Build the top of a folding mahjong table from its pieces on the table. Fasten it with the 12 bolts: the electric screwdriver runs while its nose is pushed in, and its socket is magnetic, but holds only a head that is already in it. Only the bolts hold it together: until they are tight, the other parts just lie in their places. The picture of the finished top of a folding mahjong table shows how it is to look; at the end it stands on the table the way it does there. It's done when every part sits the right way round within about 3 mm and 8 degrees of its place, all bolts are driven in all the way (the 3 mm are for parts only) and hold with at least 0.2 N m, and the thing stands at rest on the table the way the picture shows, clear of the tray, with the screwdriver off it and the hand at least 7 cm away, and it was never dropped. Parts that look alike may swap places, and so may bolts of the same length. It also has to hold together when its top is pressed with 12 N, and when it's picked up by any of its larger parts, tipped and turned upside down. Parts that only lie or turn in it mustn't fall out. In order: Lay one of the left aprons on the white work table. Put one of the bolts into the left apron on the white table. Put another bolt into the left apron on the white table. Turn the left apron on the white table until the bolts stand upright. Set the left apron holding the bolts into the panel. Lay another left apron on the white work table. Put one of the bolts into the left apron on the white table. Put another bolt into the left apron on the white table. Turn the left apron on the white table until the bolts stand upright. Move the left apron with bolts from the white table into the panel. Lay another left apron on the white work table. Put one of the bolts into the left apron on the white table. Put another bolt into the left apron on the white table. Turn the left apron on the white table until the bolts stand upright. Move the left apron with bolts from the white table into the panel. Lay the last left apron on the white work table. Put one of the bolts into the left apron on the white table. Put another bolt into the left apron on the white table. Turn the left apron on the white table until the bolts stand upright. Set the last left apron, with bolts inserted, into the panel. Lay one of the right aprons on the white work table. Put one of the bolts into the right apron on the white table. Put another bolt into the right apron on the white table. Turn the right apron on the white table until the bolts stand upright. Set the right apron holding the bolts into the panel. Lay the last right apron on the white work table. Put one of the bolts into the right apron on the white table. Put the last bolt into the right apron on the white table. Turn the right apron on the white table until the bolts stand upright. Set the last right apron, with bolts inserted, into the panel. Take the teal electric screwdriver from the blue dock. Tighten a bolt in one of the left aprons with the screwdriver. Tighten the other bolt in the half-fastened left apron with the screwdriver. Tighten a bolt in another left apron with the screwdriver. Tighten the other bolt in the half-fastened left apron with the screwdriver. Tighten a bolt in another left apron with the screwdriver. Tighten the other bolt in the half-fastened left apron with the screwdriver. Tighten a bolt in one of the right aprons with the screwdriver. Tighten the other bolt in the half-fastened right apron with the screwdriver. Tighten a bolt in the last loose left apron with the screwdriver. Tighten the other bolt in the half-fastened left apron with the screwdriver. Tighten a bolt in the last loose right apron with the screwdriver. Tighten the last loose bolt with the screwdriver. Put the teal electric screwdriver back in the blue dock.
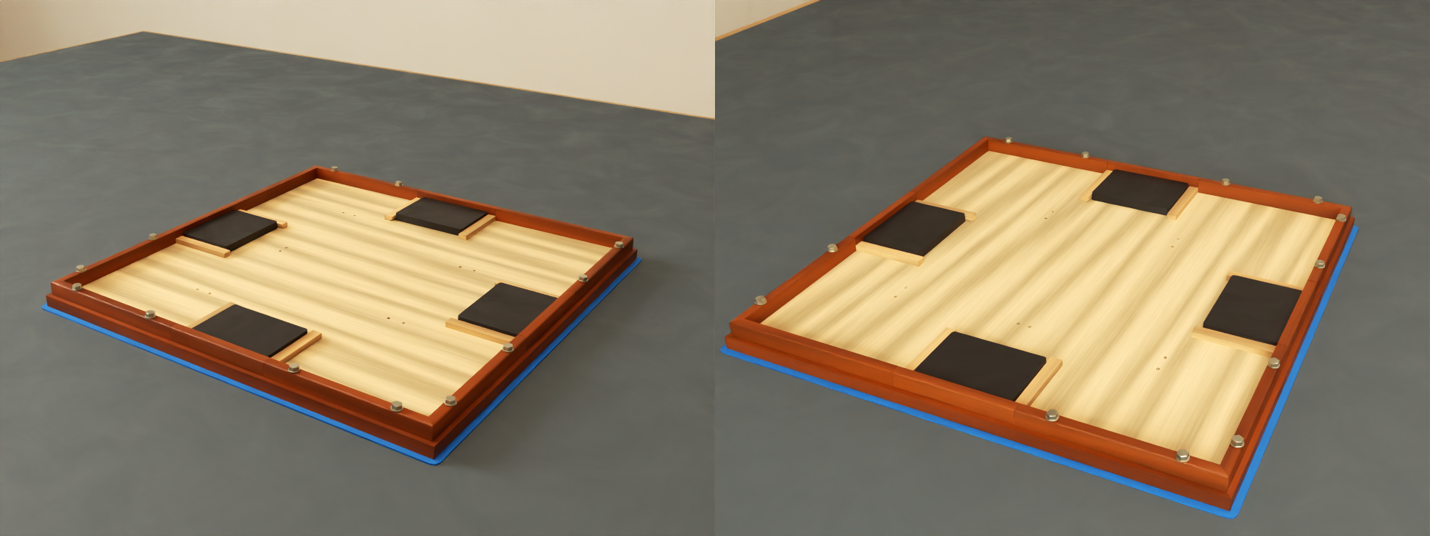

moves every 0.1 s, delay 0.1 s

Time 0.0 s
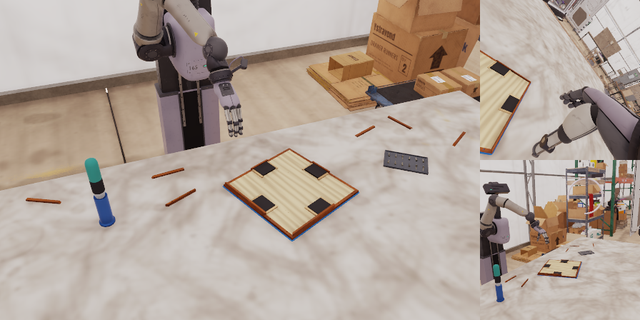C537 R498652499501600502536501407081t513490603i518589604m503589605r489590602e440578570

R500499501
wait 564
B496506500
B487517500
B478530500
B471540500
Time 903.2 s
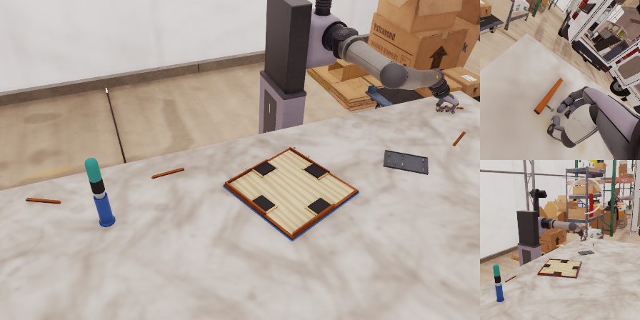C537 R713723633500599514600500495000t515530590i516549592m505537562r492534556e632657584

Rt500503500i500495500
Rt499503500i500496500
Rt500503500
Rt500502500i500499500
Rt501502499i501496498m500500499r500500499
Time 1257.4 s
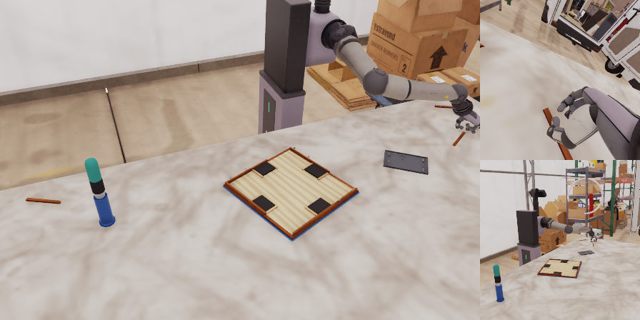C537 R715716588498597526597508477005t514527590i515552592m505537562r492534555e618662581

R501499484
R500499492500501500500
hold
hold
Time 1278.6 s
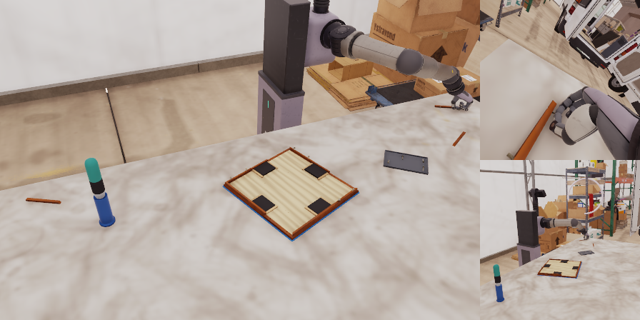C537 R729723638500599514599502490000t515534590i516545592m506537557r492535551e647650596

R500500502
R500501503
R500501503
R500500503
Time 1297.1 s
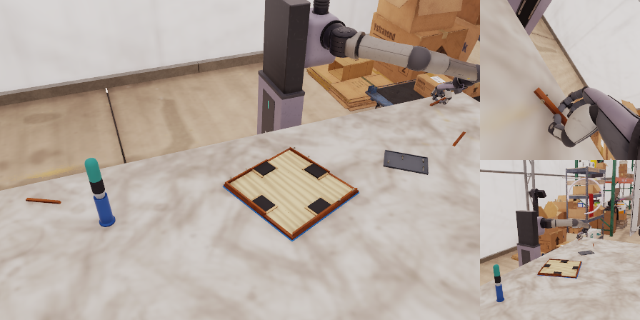C537 R712721650499600501437499578000t515531589i516549591m505538553r492536547e661654614

R491499507500478500500t501505499
R493499507500478500500
R495499507500478500500
R495499507500478500500t501505498
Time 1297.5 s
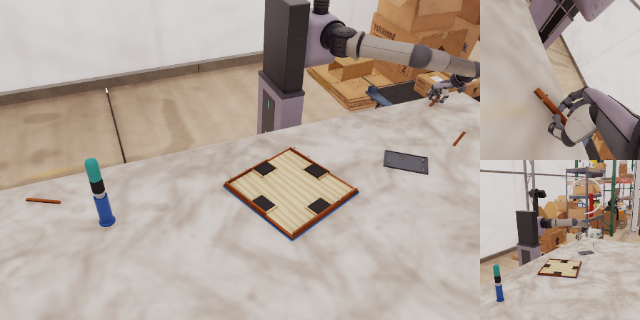C537 R709721652499600501419499559000t515531590i516549591m505538553r492536547e664654618

R495499507500477500500e506503513
R495499506500477500500
R495499507500478500500
R495498507499478500500
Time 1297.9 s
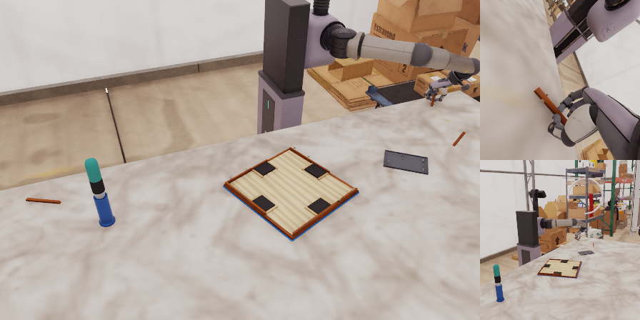C537 R708721654499600501406499535000t515531590i516549591m505538553r492536547e666654623

R495499507499478500500
R495499507500478500500
R496499507500478500500
R496499506500479500500
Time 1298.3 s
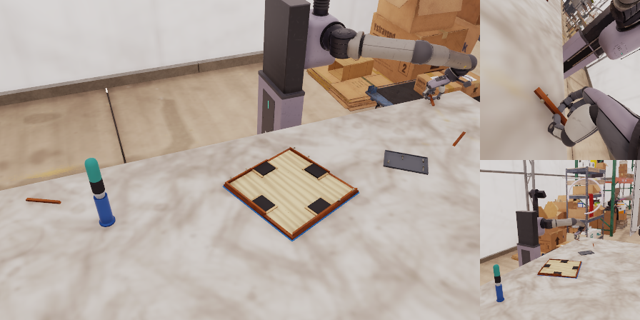C537 R706721656499600501401499512000t515531590i516549591m505538553r492536547e667654626

R496501505500483500500
R497504504500488500500
R498505502
R498505501
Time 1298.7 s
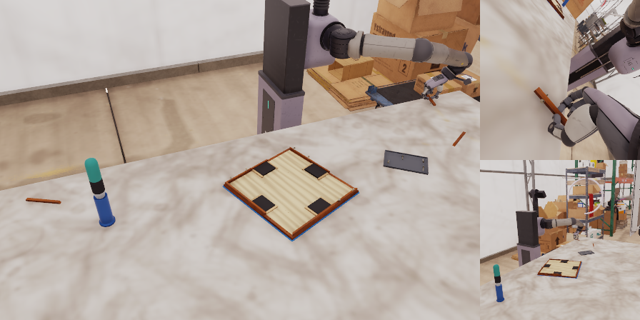C537 R705722658499600501400499493000t515531590i516549591m505538553r492536547e668653629

R499504500
R499502501
hold
Rt500503498i500496498
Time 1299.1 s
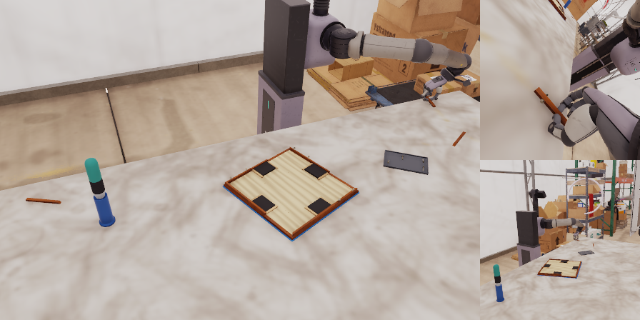C537 R705723658499600501400499492000t515531590i516549591m505538553r492536547e668654630

Rt500501500i500499500
Rt500499500i500501500
Rt500498500i500503500
hold
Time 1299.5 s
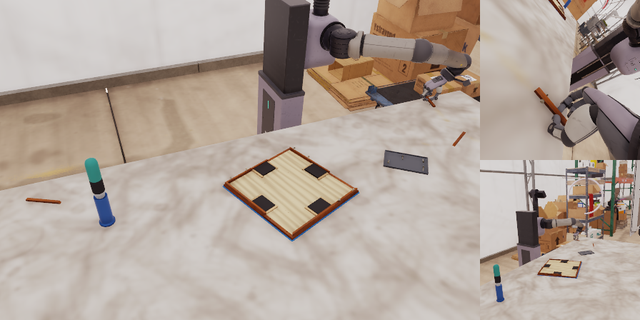C537 R705723658499600501400499492002t515529590i516551591m505538553r492536547e668654630

hold
Rt500495500i500503500m500499502r500499502
Ri499503500m500500505r500498505
Rt499496500i499503500m500500505r500498506
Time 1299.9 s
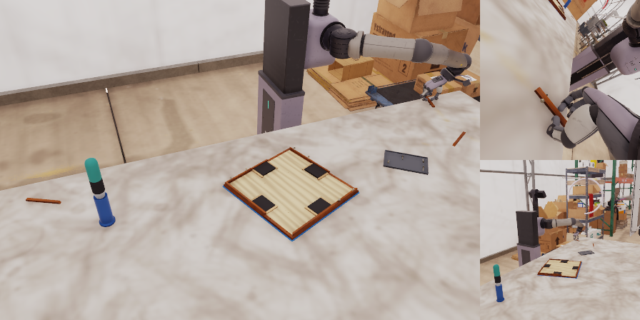C537 R705723658499600501400499492006t515527590i515553591m505537554r492536548e668654630

Rt499498500m500500505r500499505
R499498500m500500504
R499494500m500499504r500500502
R499490504
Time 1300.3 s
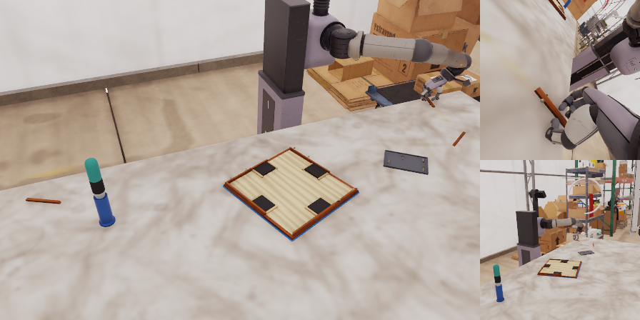C537 R705723658499600501400499492010t514524590i514556591m505537561r492534554e668654630

R498488513
R497490523
R497493530
R497496533e504503516
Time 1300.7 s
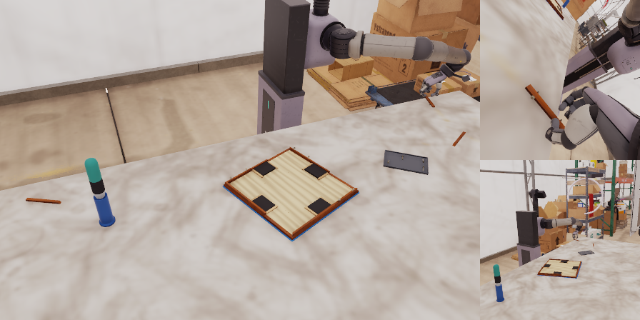C537 R705719664499600501400499492010t514524590i514556591m505536562r492534555e669652633

R497498530
R497499525
R498500517
R498499511
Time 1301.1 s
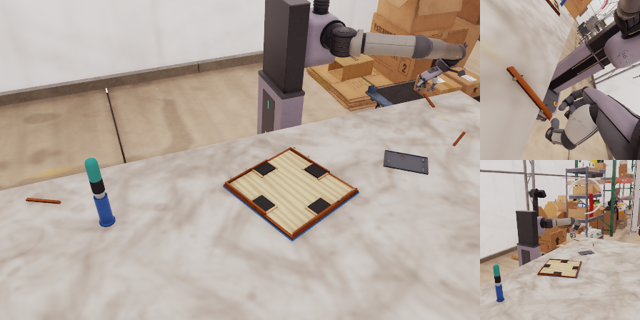C537 R704719673499600500400499492010t514524590i514556591m505536562r492534555e670653638

hold
hold
hold
hold
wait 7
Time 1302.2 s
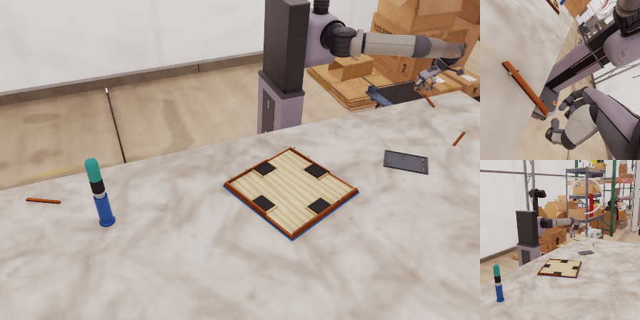C537 R704719674499600501400499492010t514524590i514556591m505536562r492534555e670653639

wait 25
R500500499
R501503494500502499500
R501507490500503499500
R501510488500504500500
R501512491500503500500
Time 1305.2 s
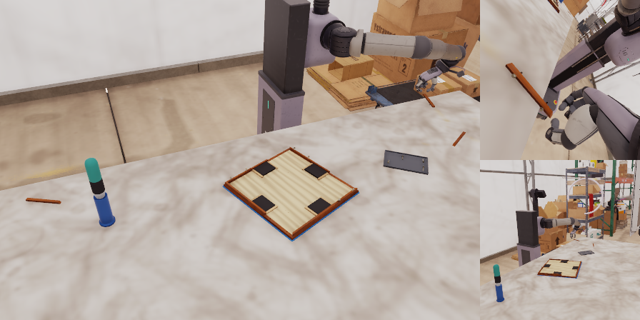C537 R704721671499600501400499495010t514524590i514556591m505536562r492534555e670654637

R501511495
R500508499
R499504500
R499502501
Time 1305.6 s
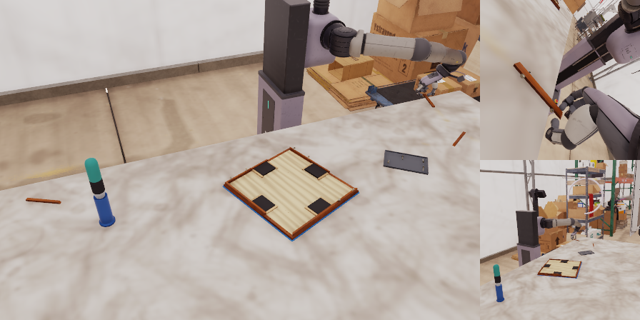C537 R705725670499600501400499496010t514524590i514556591m505536562r492534555e670656637

hold
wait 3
R499499500t500503499i500497499m500500499
Rt501507498i501494498m500500498r500500497
Rt501510497i501491497m500500497
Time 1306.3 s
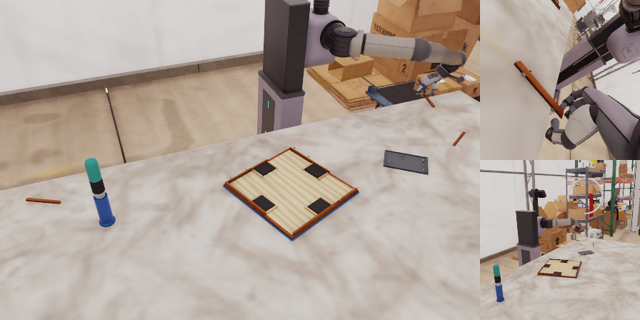C537 R705725670499600501400499496008t514525590i515554591m505536562r492534555e670656637

Ri501493497m500500497
Rt501506498i501495498m500500497r500500498
Ri501495498m500500497r500500498
Rt500505498i501494498r500500498
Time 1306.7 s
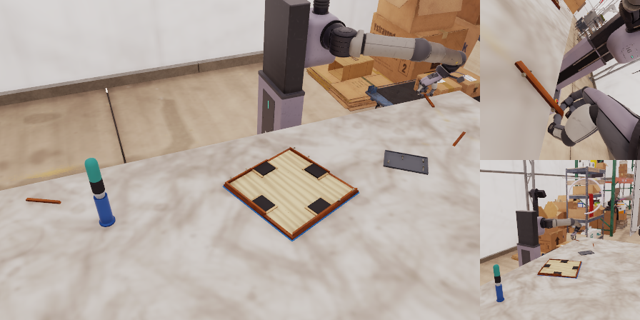C537 R705725670499600501400499496000t515531588i516549589m505536558r492534552e670656637

Rt500506498i501493498m500500497r500500498
Rr500500498
Rt501507497i502492497m500500498r500500498
Rm500501498r500501498
